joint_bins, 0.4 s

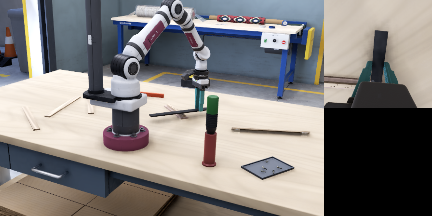R joints 18 45 96 -12 46 11, 413 -131 38, 0 0 -100, -65 -76 0, 26. Camera -1171 -719 600, 85 42 -32, 44 -90 2

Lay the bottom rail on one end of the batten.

128 130 128 129 126 129 0
